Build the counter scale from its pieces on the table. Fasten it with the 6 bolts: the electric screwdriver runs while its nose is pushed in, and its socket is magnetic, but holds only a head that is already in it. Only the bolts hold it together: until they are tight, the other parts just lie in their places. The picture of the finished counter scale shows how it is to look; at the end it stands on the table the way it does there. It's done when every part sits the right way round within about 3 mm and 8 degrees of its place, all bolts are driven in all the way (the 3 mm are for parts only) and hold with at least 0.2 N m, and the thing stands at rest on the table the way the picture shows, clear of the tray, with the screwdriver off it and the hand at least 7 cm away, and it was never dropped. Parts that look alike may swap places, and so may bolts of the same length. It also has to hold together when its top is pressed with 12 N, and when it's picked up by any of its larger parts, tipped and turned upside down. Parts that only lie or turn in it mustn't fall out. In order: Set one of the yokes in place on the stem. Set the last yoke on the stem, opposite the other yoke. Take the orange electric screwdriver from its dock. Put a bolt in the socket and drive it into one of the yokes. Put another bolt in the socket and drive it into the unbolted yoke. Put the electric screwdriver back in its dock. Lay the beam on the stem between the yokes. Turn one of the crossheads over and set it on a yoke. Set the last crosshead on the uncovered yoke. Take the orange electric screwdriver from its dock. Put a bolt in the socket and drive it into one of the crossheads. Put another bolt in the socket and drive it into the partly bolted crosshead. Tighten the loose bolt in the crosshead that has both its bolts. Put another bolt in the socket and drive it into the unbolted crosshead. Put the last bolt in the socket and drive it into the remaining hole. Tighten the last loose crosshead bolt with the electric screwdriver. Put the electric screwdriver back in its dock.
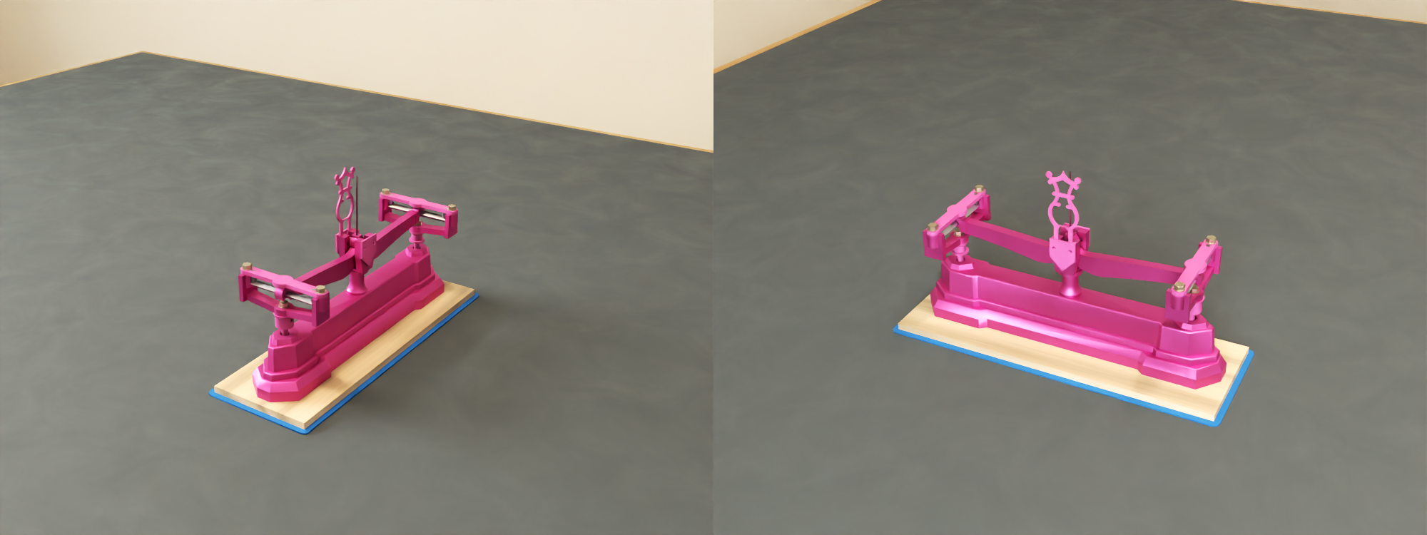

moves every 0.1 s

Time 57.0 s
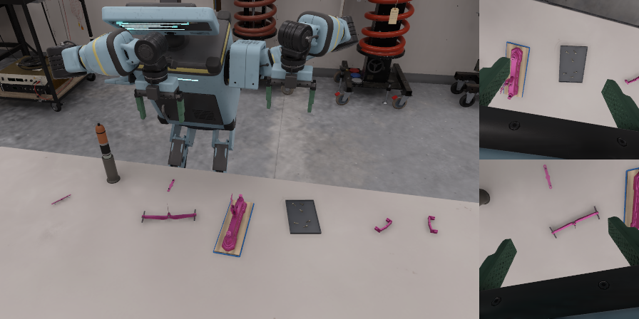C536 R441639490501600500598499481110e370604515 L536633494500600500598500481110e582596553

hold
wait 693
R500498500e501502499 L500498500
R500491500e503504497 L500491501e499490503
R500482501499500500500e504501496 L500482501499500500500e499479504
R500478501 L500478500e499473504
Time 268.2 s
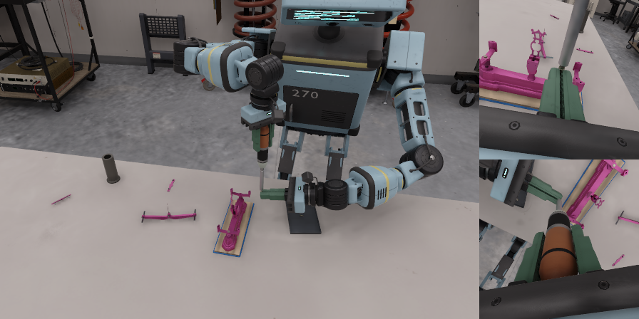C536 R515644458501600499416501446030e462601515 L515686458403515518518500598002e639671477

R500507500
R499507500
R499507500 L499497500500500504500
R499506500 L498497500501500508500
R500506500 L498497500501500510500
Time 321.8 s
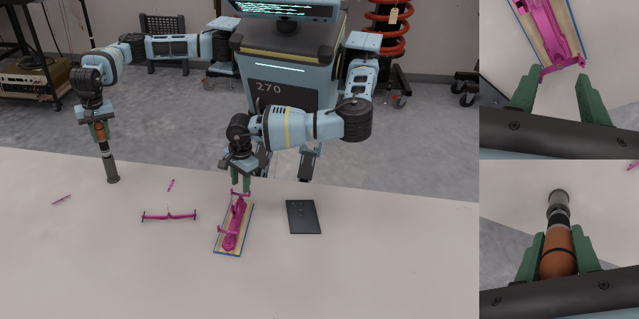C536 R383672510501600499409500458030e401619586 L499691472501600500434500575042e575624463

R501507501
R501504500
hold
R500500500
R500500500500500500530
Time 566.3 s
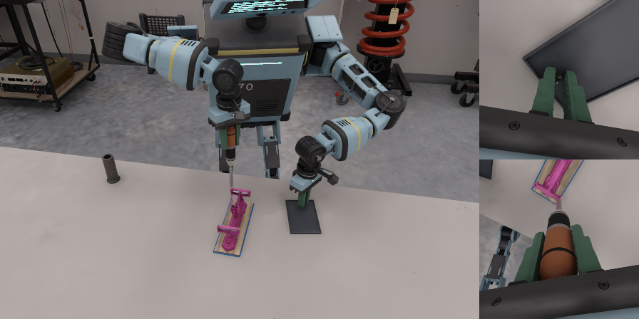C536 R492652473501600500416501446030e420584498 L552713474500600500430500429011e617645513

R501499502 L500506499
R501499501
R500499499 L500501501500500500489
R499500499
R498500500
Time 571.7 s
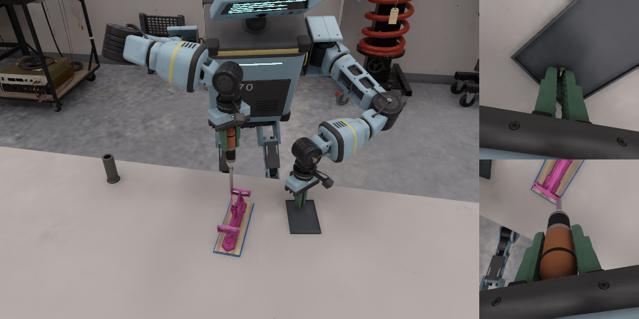C536 R492654474501600500416501446030e419585498 L549713474500600500421500439008e615645511

R499500499 L500501500
R501500498 L500500500499500500492
R502500499
hold
R500500502e500496502
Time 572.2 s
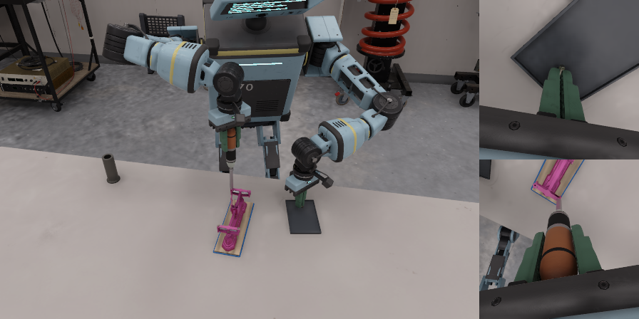C536 R492654473500600500416500446030e420585497 L549713474500600499421500439002e615645511

hold
R499500501
R498500499
R499501499
hold
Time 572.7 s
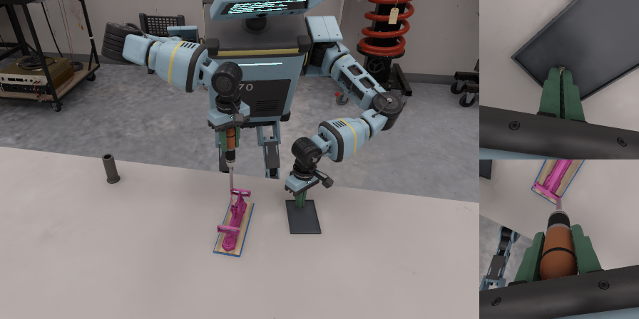C536 R492654473501600500416501446030e419584498 L549713474500600500421500439002e615645511

R501502500
R500504500
R500505500
R500505500
R500505500
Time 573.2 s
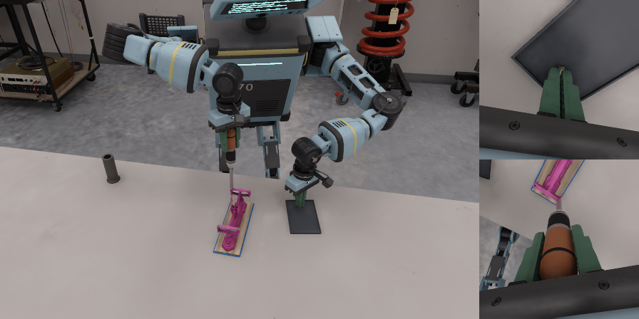C536 R492655473501600500416501446030e420584498 L549713474500600499421500439002e615645511

hold
hold
hold
hold
hold
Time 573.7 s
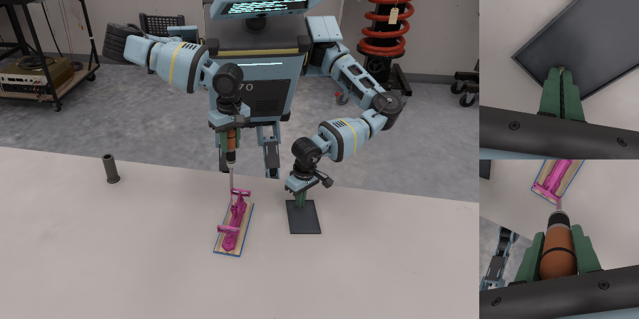C536 R492655473501600500416501446030e420584498 L549713474500600500421500439002e615645511

hold
hold
hold
hold
hold
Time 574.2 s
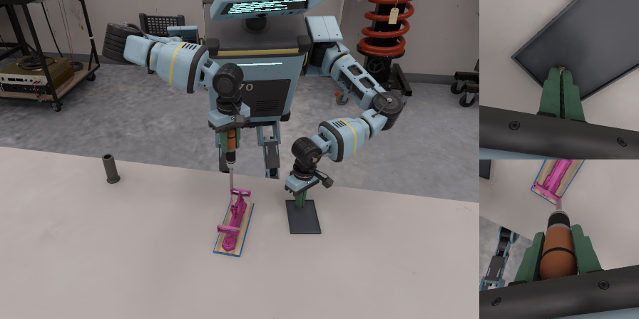C536 R492655473501600500416501446030e420585498 L549713474500600500421500439002e615645511

hold
hold
hold
hold
hold
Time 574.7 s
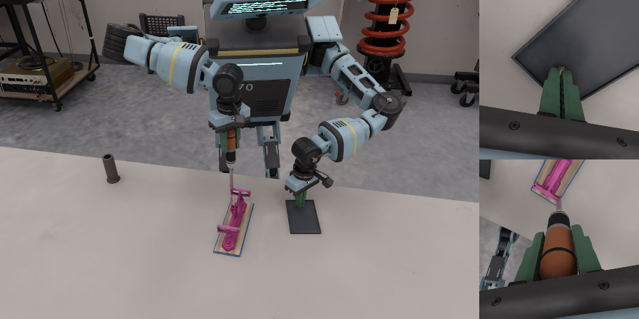C536 R492655473501600500416501446030e420585497 L549713474500600500421500439002e615645511

hold
hold
hold
hold
hold
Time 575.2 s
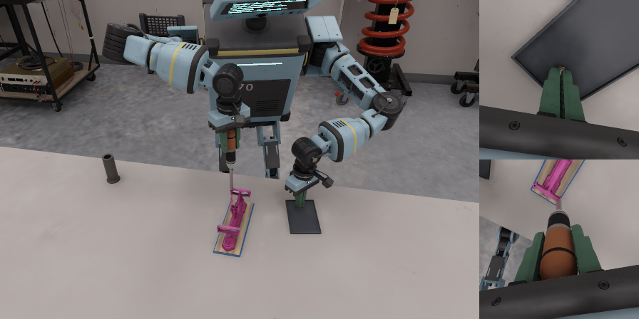C536 R492655473501600500416501446030e420585497 L549713474500600500421500439002e615645511

hold
hold
hold
hold
hold
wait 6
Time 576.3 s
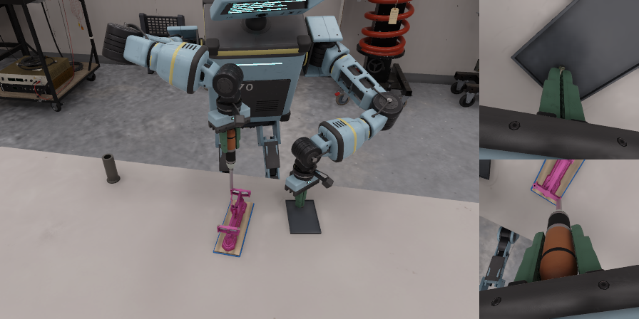C536 R492655473501600500416501446030e420585498 L549713474500600500421500439002e615645511

hold
hold
hold
hold
hold
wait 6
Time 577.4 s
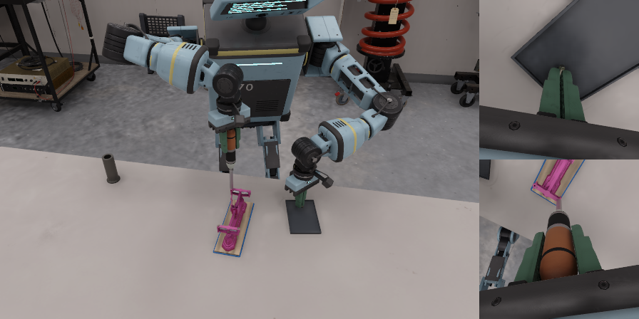C536 R492655473501600500416501446030e420585498 L549713474500600500421500439002e615645511

hold
hold
hold
hold
hold
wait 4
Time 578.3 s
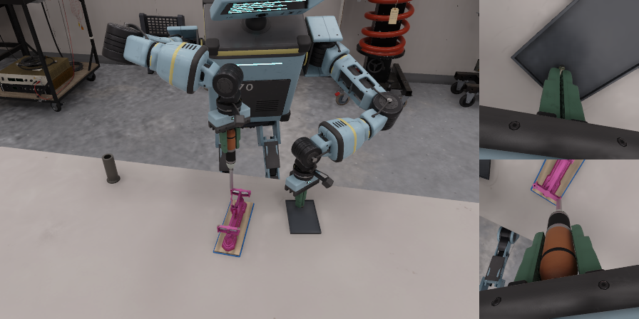C536 R492655473501600500416501446030e420585498 L549713474500600500421500439002e615645511

L500499500
R499500500 L500495500
R499498500 L499490499500499501500
R500495500 L498486499500495502500
R503489500 L497485499500488504500
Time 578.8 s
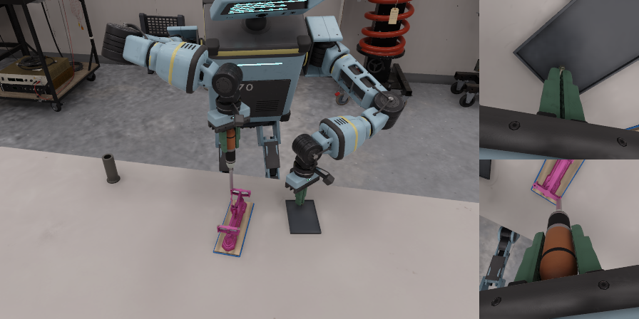C536 R492654473501600500416501446030e419584498 L548710474499600499423499436002e616644511

R507483500 L495486500500480507500
R514482499 L492489500501471510500
R522481498 L490492499503463513500e510506510
R531480496 L489494498505458515500
R540480496 L489495498506457516500
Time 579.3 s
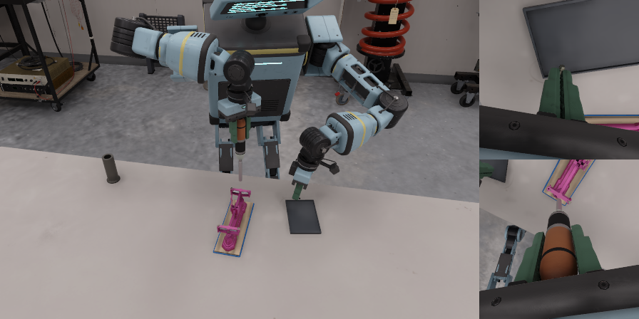C536 R501645472501600500416501446030e428580497 L544704473480598497472491404002e621646516

R541485496 L489496499509458517500
R538489497 L489494499511459518500
R529495497e528497499 L489494499514459518500e509511513
R520499498 L489494498516460518500
R511502499 L489493498518462518500
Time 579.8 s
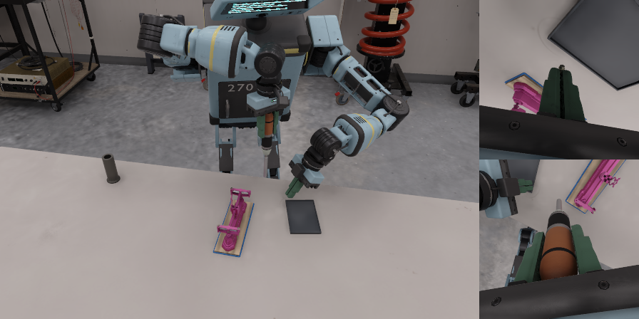C536 R519640470501600500416501446030e446579495 L538701473453588492547517413002e626653523

R504504500 L489493499520463518500
R500504500 L489493499523464519500
L489493499524465520500
L489493499526467520500
L490493499528469520500e502511512
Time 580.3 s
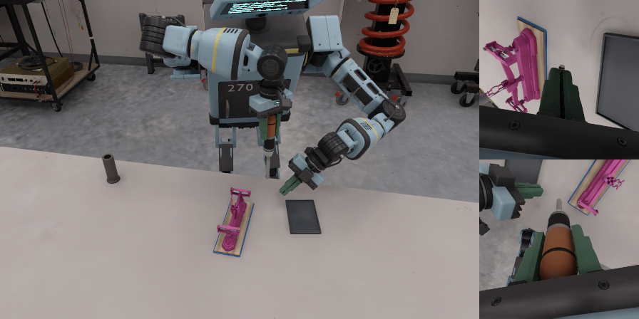C536 R520642470501600500416501446030e446579494 L532697472431572488572565475002e627661530

L490492498529471521500
L490492498531472521500
L489492499532474521500
L490492499533477521500
L490492499535479522500
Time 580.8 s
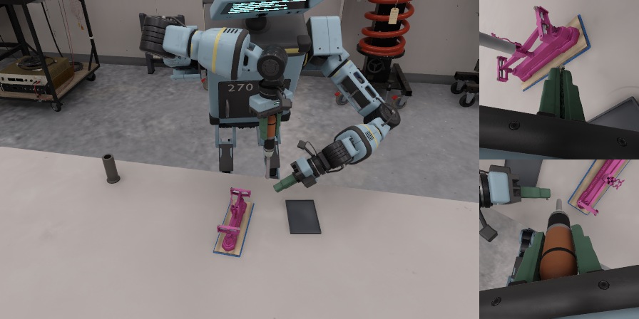C536 R520642470501600500416501446030e446579494 L527692471414549485536578550002e626668536

L491492499536481522500
L491492499537483522500e495511507
L491492499538486522500
L492493499536489520500
L493493499531491518500
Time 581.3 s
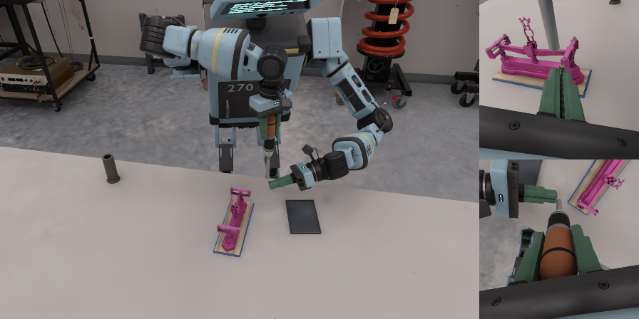C536 R520642470501600500416501446030e446579494 L522688471404524484491529595002e623675540

L495494499524494514500
L496496500517497510500
L498498500509499505500
L499499500503499502500
hold
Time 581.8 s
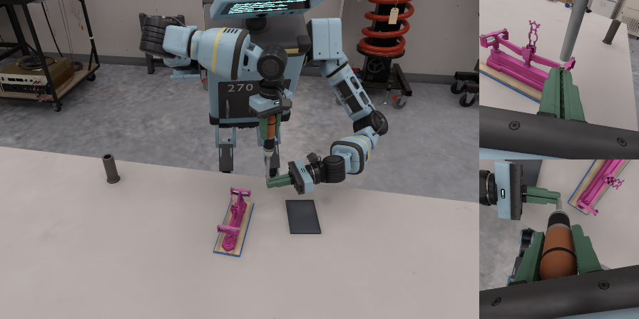C536 R520642470501600500416501446030e446579494 L520686470402513483482500598002e620677542

hold
hold
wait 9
R500501500
R500503500
R500505500
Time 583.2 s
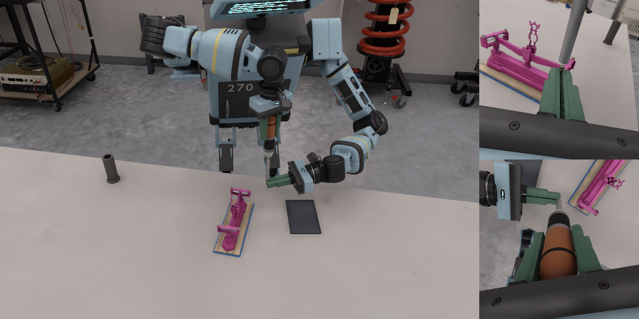C536 R520643470501600500416501446030e446580494 L520686470402513482482500598002e620678542

R500506500
R500506500
R500506500
R500507500 L499498500500501503500
R500507500 L499497500499501507500
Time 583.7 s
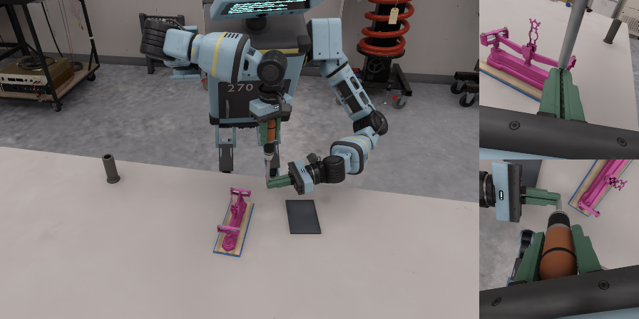C536 R520645470501600500416501446030e447581493 L520687470402513483483500598002e620678542

R500506500 L499496500498500509500
L499496500498500510500
L499497500499500508500
L499498500
hold
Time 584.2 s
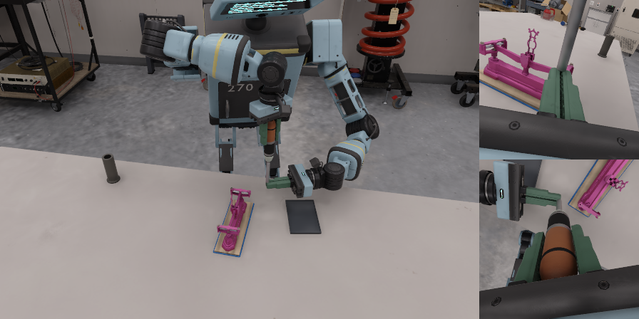C536 R520646470501600500416501446030e447581493 L520687470402500483483499598002e615683545

hold
R500501501
R500498501
R500498500
R500500500
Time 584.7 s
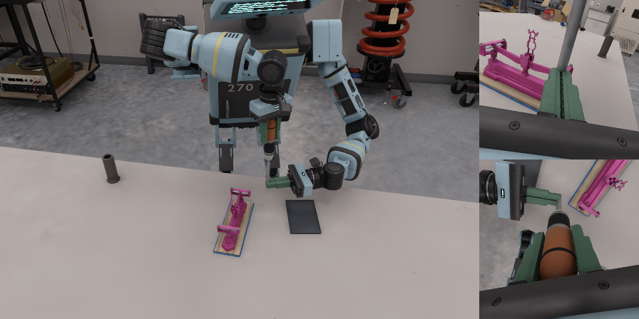C536 R520645470501600500416501446030e447581494 L520686470401500483483499599001e615683545

hold
hold
hold
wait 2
L500500500500500500514
L500499500500500500513
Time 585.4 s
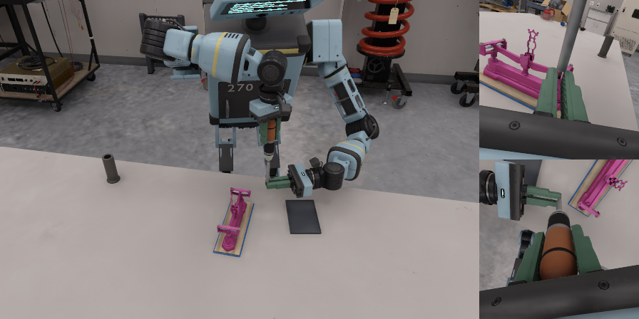C536 R520645470501600500416501446030e447581493 L519686470401500483483499599013e615683545

hold
hold
hold
hold
L500501500
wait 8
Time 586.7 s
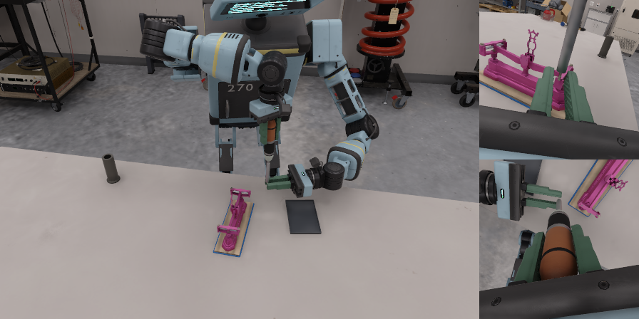C536 R520646470501600500416501446030e447581493 L520686470402500483483499598014e615683545

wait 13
L501500501
R500497500 L503500501
R499495500 L506500501
R496494500 L509500502
R492495500 L511500503
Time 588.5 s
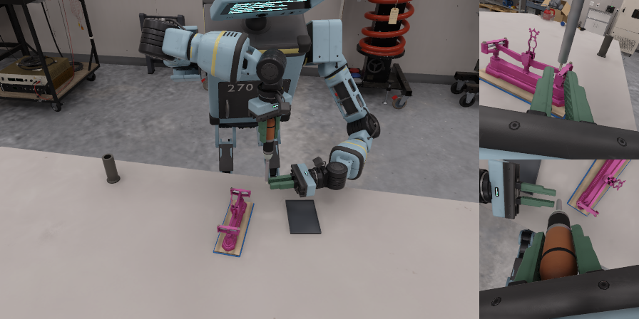C536 R519644470501600500416501446030e446581494 L523686471402500483483499598014e616683546

R485498500 L512500502
R480503500 L511500502
R476509499 L508500501
R478512499 L504500501
R483512500
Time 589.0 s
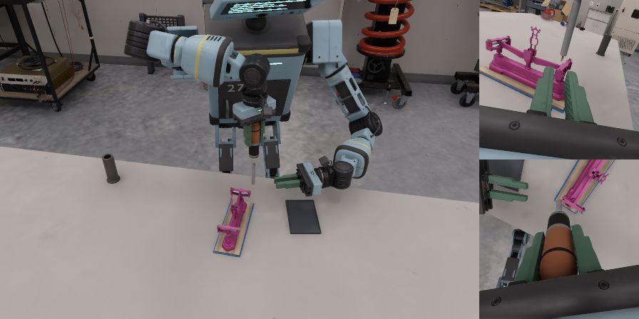C536 R508648470501600500416501446030e436582494 L527686472402500483483499598014e619682548

R489510500
R495507500e496500501
R499504500
hold
hold
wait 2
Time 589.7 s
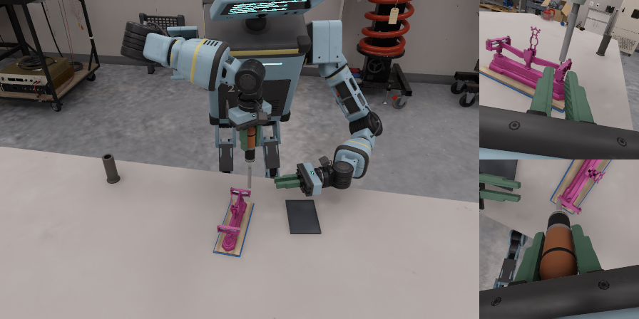C536 R506651470501600500416501446030e434583494 L527686472402500483483499598014e619683548

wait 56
R501501501
R501503500
hold
hold
R500500501
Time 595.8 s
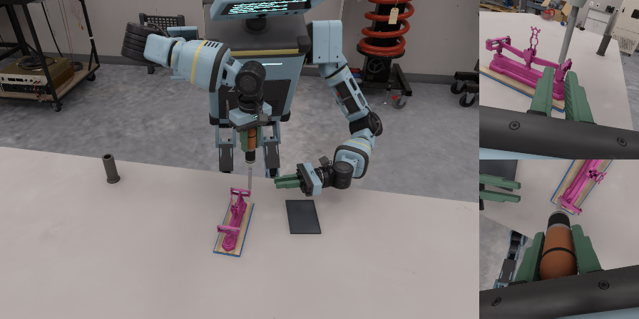C536 R506652470501600500416501446030e434583494 L527686472402500483483499598014e619683548

hold
hold
hold
R499499500
R499500500
R500500499
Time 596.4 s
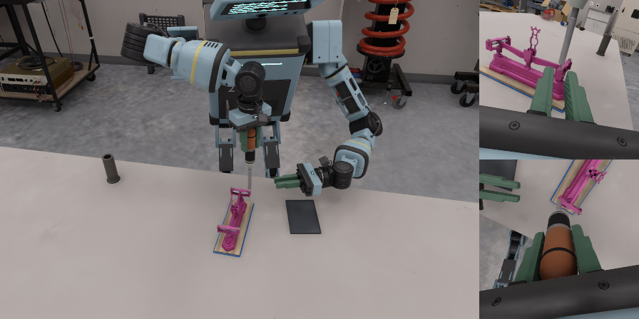C536 R506652470501600500416501446030e434583494 L527686472402500483483499598014e619683548

hold
R500499501
hold
R500500501
hold
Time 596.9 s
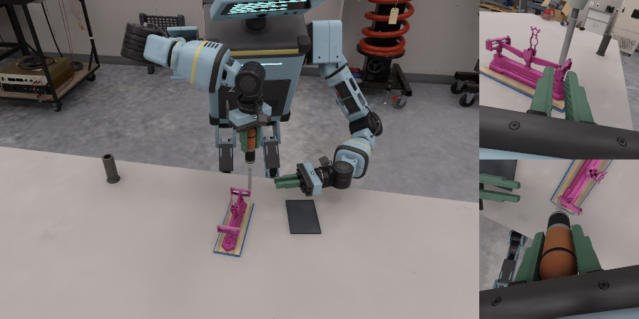C536 R506653470501600500416501446030e434583494 L527686472402500483483499598014e619683548

R500500499
R499499499
hold
R500500501
R501501500
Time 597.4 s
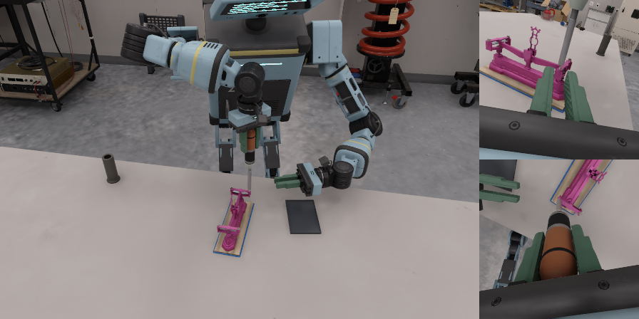C536 R506653470501600500416501446030e433584494 L527686472402500483483499598014e619683548

hold
R500500500
hold
hold
hold
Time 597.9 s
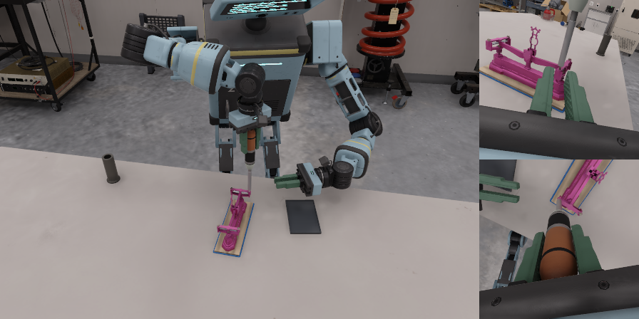C536 R506653470501600500416501446030e434584494 L527686472402500483483499598014e619683548

hold
hold
R500500499
hold
R501500500
R501500501
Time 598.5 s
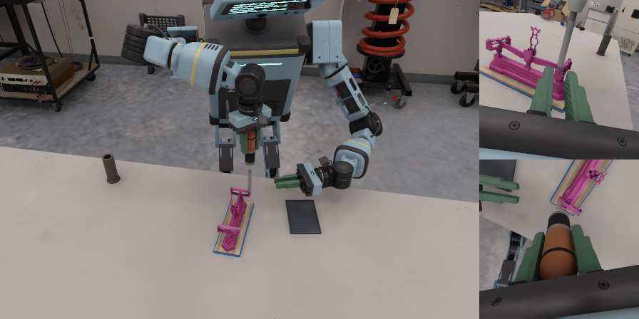C536 R506654470501600500416501446030e434584494 L527686472402500483483499598014e619683548

R500500502
hold
R499499500
hold
R500500499
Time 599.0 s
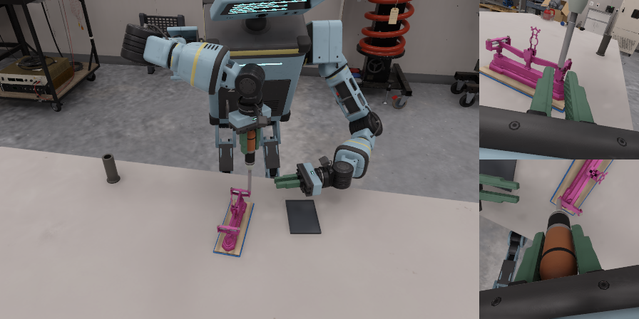C536 R506654470501600500416501446030e434584494 L527686472402500483483499598014e619683548

hold
R501500500
R501500501
R500500501
hold
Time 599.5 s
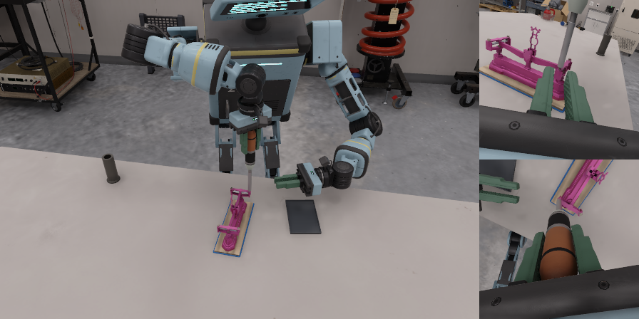C536 R506654470501600500416500446030e434584494 L527686472402500483483499598014e619683548

R499500500
hold
hold
R500502500
R501503500
R500505500
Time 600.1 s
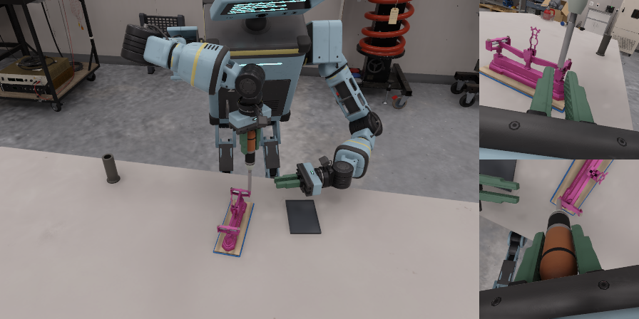C536 R506654470501600500416501446030e434584493 L527686472402500483483499598014e619683548

R500506500
R500506500
R500506500
R500506500
R500506500
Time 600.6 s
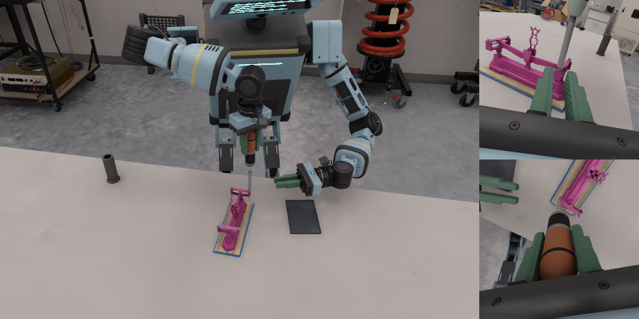C536 R506655470501600500416500446030e434585493 L527686472402500483483499598014e619683548

hold
R500507500
hold
R500508500
hold
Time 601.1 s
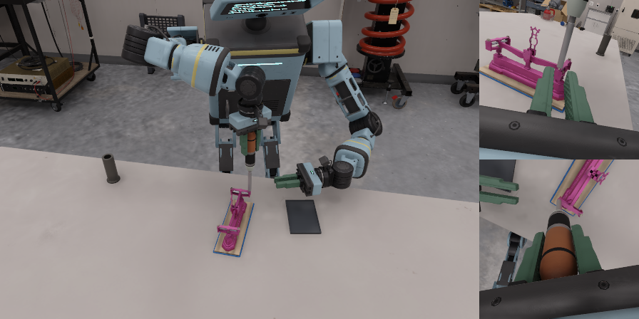C536 R506655470501600499416500446030e434585493 L527686472402500483483499598014e619683548

hold
R499508499
hold
R500508500
R500508500
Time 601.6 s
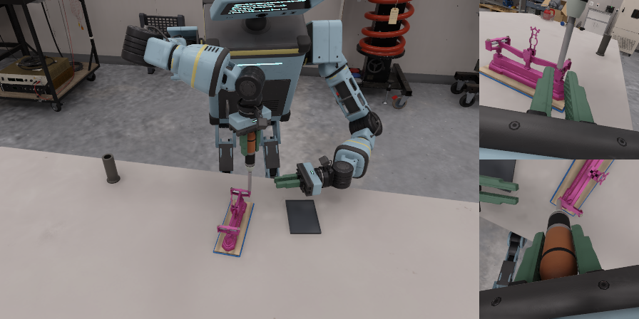C536 R506655470501600500416501446030e434585493 L527686472402500483483499598014e619683548

hold
hold
hold
hold
hold
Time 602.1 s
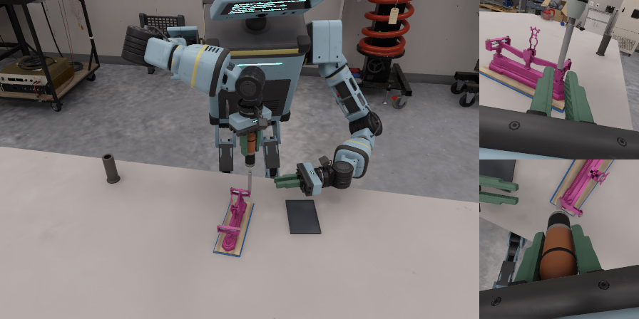C536 R506656470501600500416500446030e434585493 L527686472402500483483499598014e619683548

hold
hold
hold
hold
hold
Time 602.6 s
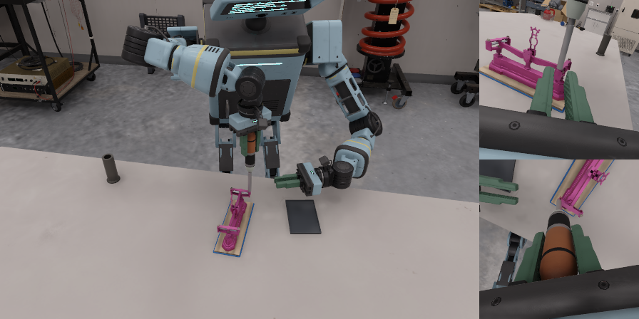C536 R506656470501600500416500446030e434585493 L527686472402500483483499598014e619683548

hold
hold
hold
hold
hold
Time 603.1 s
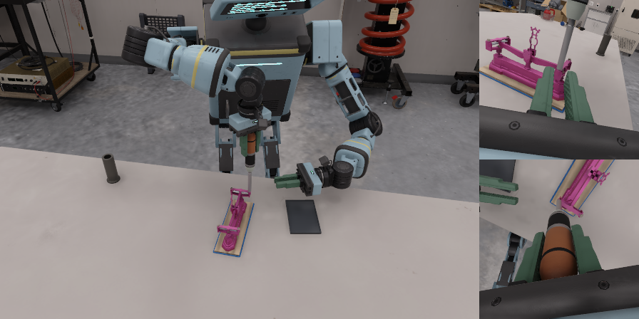C536 R506656470501600500416501446030e434585493 L527686472402500483483499598014e619683548

hold
hold
hold
hold
hold
